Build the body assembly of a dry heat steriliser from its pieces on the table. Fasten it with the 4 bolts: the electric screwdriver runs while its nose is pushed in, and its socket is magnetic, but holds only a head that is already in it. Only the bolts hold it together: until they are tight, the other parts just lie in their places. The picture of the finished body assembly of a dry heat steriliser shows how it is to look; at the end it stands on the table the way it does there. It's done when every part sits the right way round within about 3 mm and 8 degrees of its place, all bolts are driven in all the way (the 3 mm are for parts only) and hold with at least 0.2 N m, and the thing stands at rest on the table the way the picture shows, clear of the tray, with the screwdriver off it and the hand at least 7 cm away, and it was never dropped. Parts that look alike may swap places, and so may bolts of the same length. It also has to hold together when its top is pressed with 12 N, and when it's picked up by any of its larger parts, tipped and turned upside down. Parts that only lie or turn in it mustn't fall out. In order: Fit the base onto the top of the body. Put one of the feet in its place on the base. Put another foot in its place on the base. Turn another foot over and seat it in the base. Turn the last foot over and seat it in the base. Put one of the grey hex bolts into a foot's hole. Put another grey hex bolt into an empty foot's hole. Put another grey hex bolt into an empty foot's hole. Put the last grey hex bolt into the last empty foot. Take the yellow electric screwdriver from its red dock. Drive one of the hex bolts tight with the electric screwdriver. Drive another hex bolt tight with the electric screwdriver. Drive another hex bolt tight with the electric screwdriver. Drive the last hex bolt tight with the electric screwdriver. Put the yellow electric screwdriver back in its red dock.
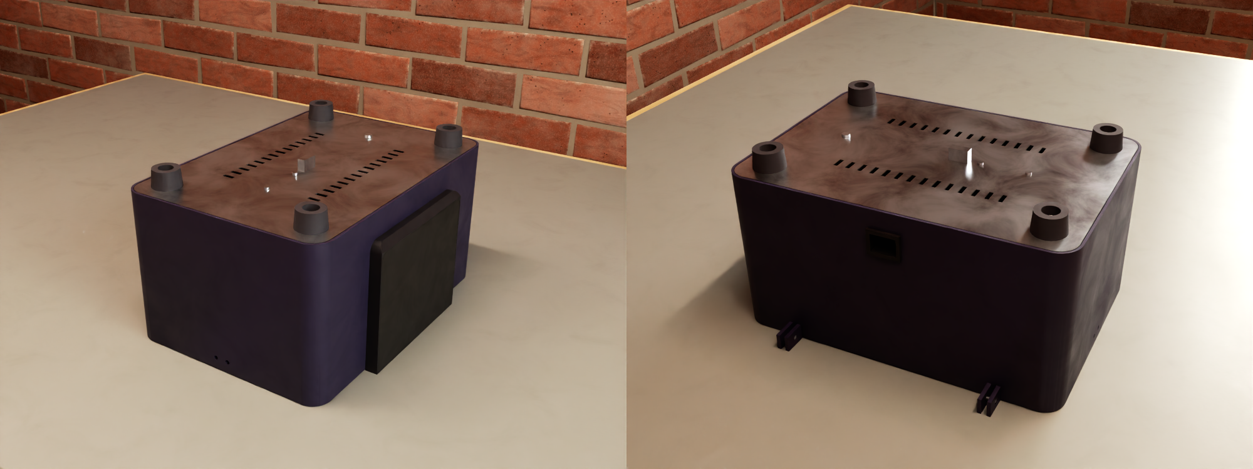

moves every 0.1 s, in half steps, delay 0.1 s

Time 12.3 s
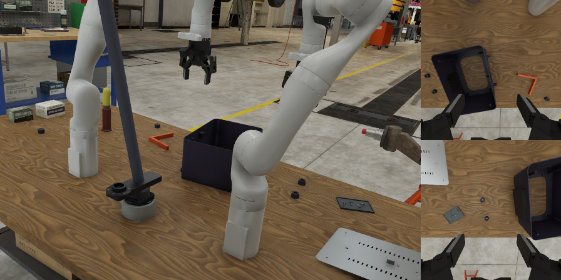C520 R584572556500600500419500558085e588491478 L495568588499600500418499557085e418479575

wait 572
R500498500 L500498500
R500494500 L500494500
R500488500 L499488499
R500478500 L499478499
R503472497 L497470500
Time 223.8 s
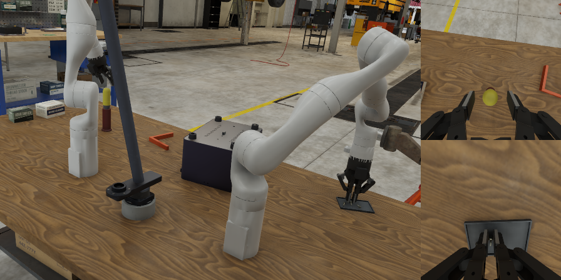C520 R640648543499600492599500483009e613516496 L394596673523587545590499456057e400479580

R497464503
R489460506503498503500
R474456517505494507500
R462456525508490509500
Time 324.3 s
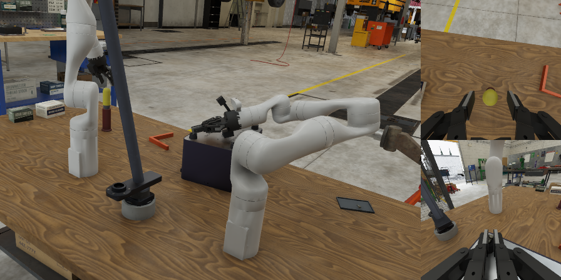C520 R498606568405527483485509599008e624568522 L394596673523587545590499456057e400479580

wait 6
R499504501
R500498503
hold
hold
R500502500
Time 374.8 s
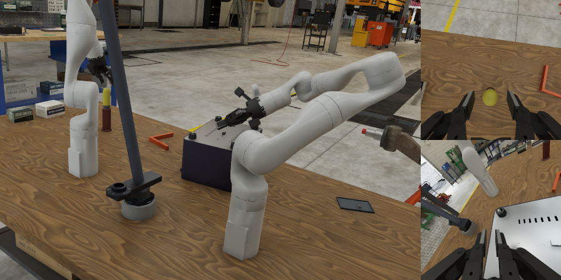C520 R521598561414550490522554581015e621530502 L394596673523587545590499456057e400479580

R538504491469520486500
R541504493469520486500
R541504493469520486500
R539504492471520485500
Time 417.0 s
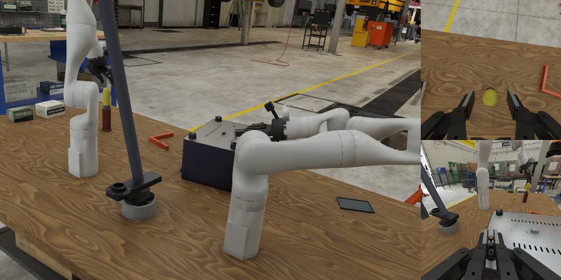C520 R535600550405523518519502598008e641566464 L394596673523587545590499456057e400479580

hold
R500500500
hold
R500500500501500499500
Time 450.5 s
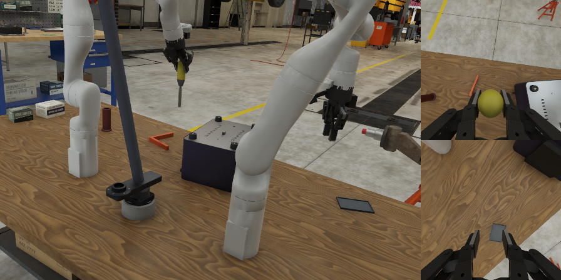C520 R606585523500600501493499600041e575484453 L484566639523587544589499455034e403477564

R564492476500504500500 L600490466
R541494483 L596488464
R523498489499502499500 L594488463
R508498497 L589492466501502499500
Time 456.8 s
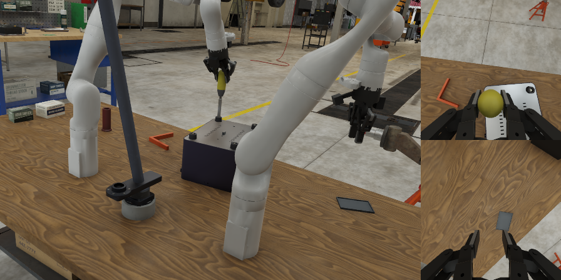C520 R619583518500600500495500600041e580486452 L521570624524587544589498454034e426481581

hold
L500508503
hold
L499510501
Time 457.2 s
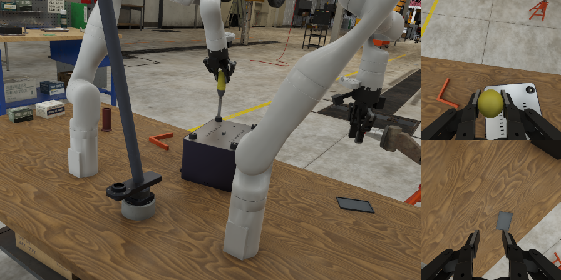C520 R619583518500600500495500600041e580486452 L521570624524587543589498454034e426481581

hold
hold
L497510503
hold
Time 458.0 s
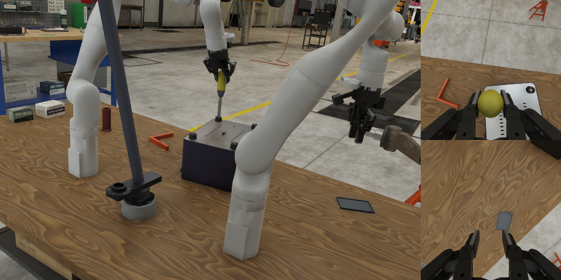C520 R619583518500600500495500600041e580486452 L521570624524587543589498454034e426481581

L499512501
hold
hold
L499512501
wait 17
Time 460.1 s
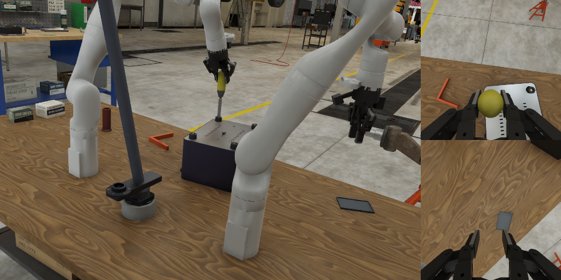C520 R619583518500600500495500600041e580486452 L521571624524587544589498454034e426481581

hold
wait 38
L497510503
L497508503
L499506501
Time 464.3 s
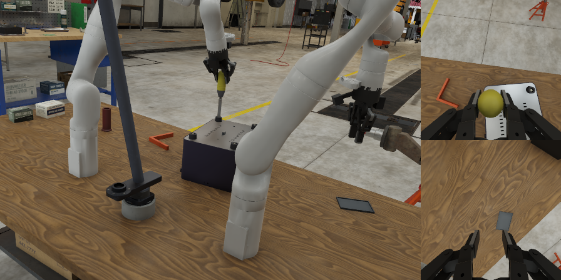C520 R619583518500600500495500600041e580486452 L521570624524587543589498454034e425481581

L499504501
L500502500
L500502500
L500500500
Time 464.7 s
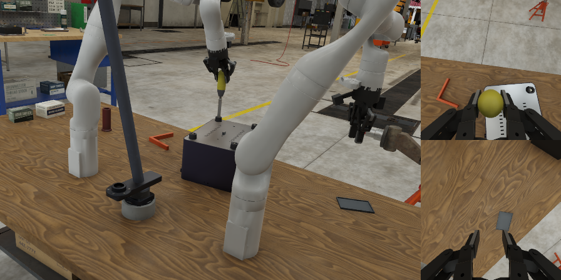C520 R619583518500600500495500600041e580486452 L521570624524587544589498454034e425481580

L500500500
L500498500
hold
hold
hold
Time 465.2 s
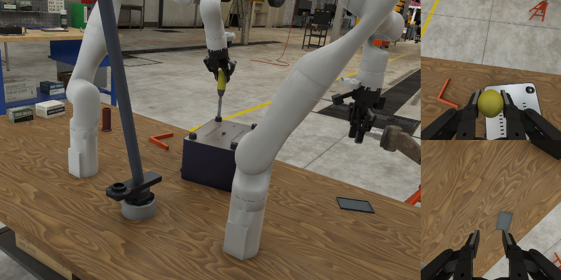C520 R619583518500600500495500600041e580486452 L521570624524587544589498454034e425481580

hold
hold
L499500501
hold
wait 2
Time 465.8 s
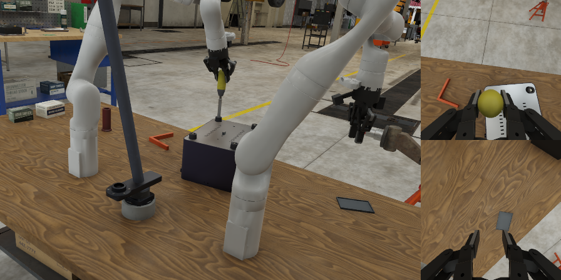C520 R619583518500600500495500600041e580486452 L521569624524587544589498454034e425481580

hold
L501500499
hold
L500500500
L499502501
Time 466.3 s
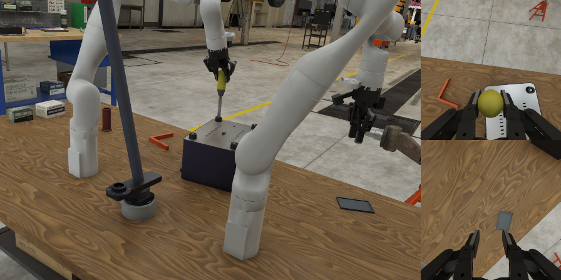C520 R619583518500600500495500600041e580486452 L521570624524587544589499454034e426481580

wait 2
L499504501
hold
L499506501
hold
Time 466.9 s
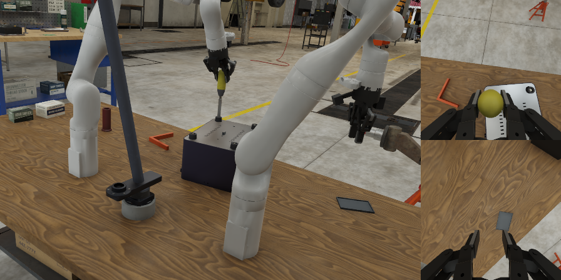C520 R619583518500600500495500600041e580486452 L521570624524587544589498454034e425481580

hold
L500506503
L500508503
hold
hold
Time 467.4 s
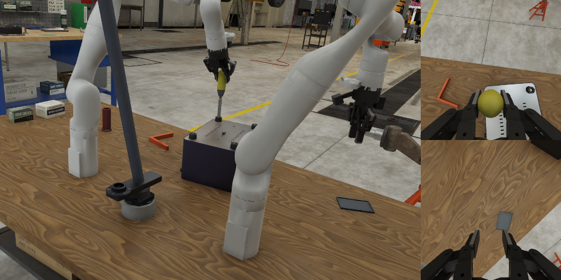C520 R619583518500600500495500600041e580486452 L521570624524587543589498454034e426481581

L499508501
hold
L499508501
hold
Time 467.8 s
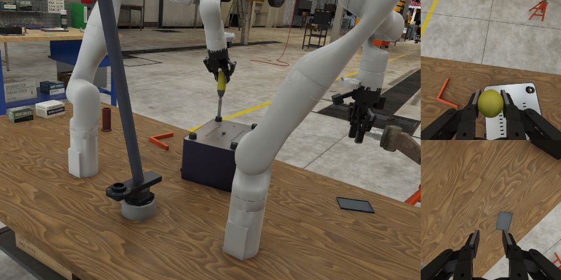C520 R619583518500600500495500600041e580486452 L521570624524587543589498454034e425481581

hold
L499510501
hold
L497512503
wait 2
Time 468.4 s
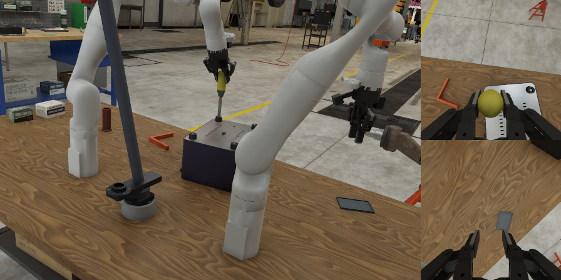C520 R619583518500600500495500600041e580486452 L521570624525587543589498454034e425481581

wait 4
L499512501
hold
hold
hold
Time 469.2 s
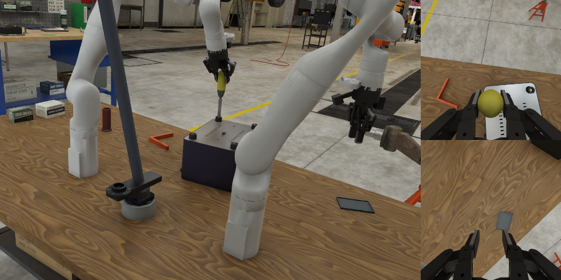C520 R619583518500600500495500600041e580486452 L521571624525587543589498454034e425481580

L497512503
hold
hold
L499512504
hold
hold
hold
L497512503
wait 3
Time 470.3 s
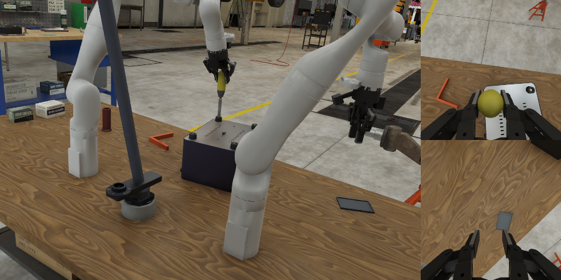C520 R619583518500600500495500600041e580486452 L521571624525587543589497454034e425481581

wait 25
L499510501
L499508501
L499506501
L501504501
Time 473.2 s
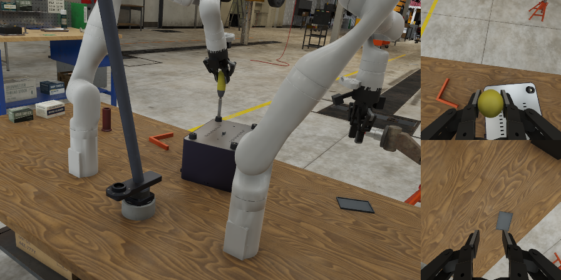C520 R619583518500600500495500600041e580486452 L521570624525587543589498454034e425481580

L501504501
L500502500
hold
L499500501
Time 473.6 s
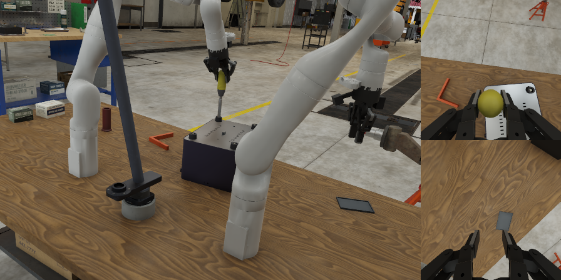C520 R619583518500600500495500600041e580486452 L521570624524587544589498454034e426481580

L500500500
hold
L500498500
hold
L499500501
hold
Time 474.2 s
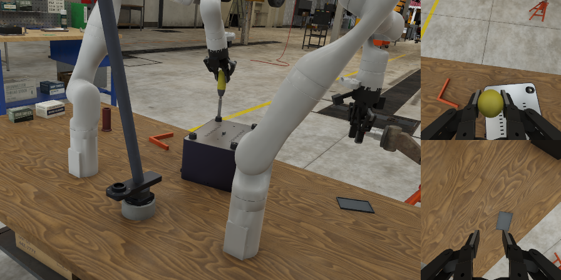C520 R619583518500600500495500600041e580486452 L521570624524587544589498454034e426481580

L499500501
L499500501
L497500503
hold
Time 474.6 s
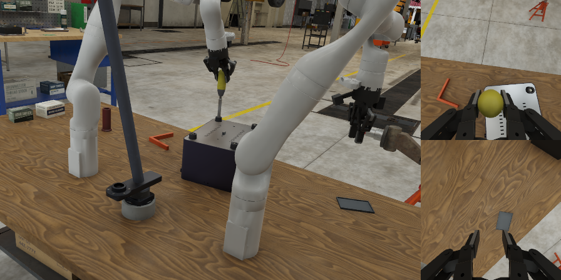C520 R619583518500600500495500600041e580486452 L521569625524587544589498454034e425481580

hold
hold
L500502500
hold
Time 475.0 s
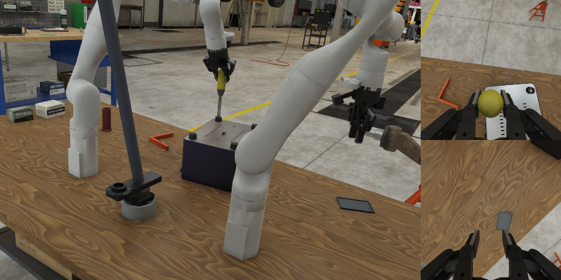C520 R619583518500600500495500600041e580486452 L521569625524587544589498454034e425481580

hold
hold
hold
hold
hold
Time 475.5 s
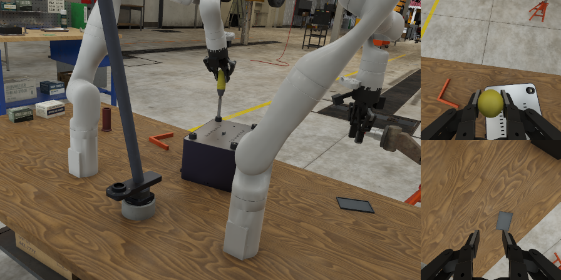C520 R619583518500600500495500600041e580486452 L521569625524587544589498454034e425481580

hold
hold
hold
hold
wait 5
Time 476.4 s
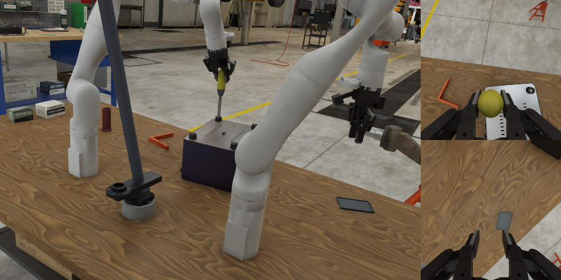C520 R619583518500600500495500600041e580486452 L521569625524587544589498454034e425481580

hold
hold
hold
hold
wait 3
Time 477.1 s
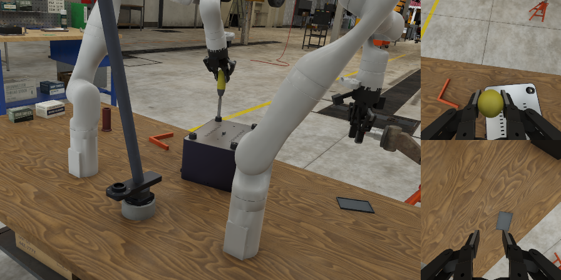C520 R619583518500600500495500600041e580486452 L521569625524587544589498454034e425481580

hold
hold
hold
hold
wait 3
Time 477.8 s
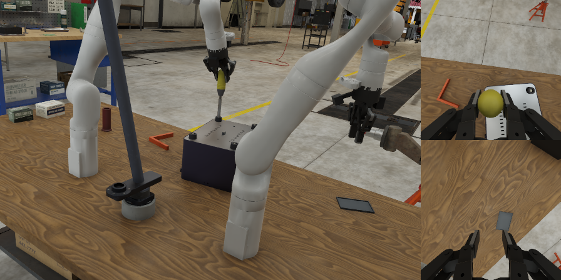C520 R619583518500600500495500600041e580486452 L521569625524587544589498454034e425481580

hold
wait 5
L500498500
L500494500
L501488499500500503500
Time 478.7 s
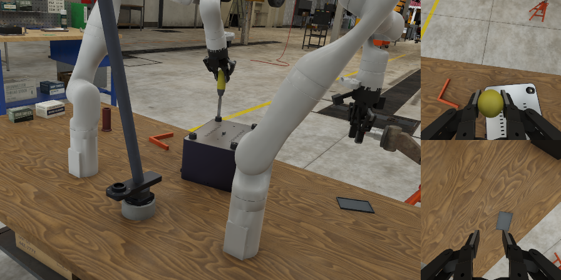C520 R619583518500600500495500600041e580486452 L521569625524587544589498454034e425481580

L505482497503500503500
L508480494
L505486494503500500500
L501492496501500501500
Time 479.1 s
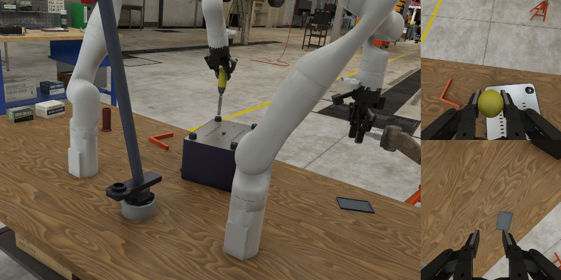C520 R619583518500600500495500600041e580486452 L521567624523586545589500454034e426481580

L503494497
hold
hold
hold
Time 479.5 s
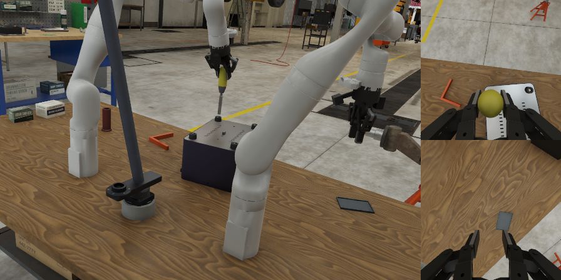C520 R619583518500600500495500600041e580486452 L522566624522586545589501454034e427482580

hold
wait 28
L497502500
L497506500
L499510501
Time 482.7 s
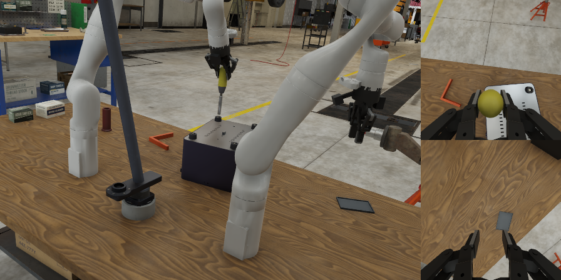C520 R619583518500600500495500600041e580486452 L521567624522586545589501454034e427481580

L499510501
L497508500
L497504500
L500498500
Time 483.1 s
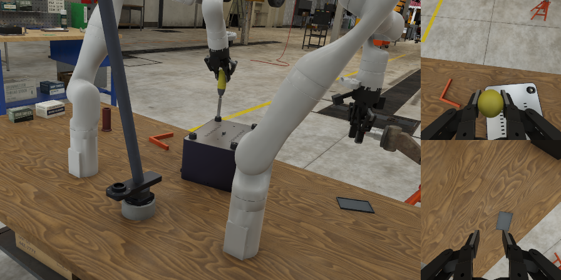C520 R619583518500600500495500600041e580486452 L521569624522586545589501454034e427482580

hold
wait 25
L500500500
hold
L499502501
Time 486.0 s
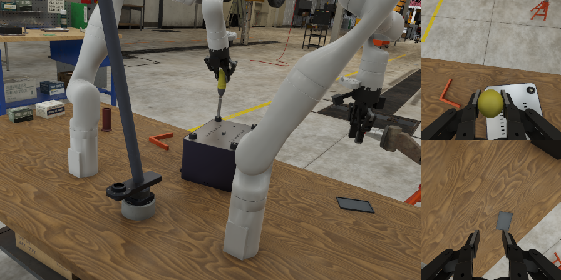C520 R619583518500600500495500600041e580486452 L521569624522586545589501454034e427482580

hold
hold
L500500500
hold
L501502499
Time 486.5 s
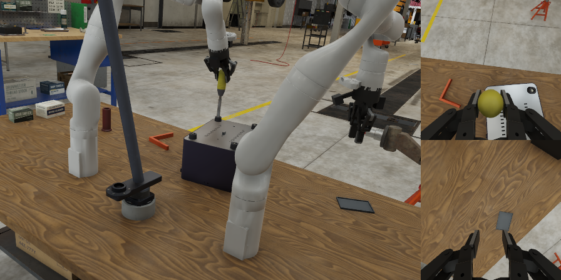C520 R619583518500600500495500600041e580486452 L521569624522586545589501454034e427482580

hold
L500502500
hold
L500504503
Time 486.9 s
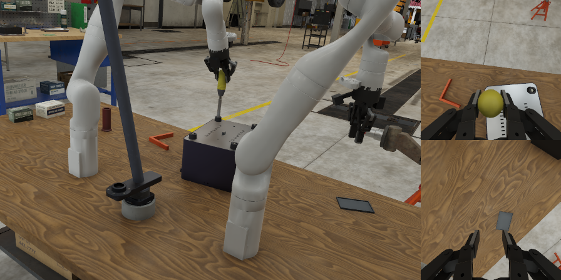C520 R619583518500600500495500600041e580486452 L521569624522586545589501454034e427482580

hold
L500506500
hold
hold
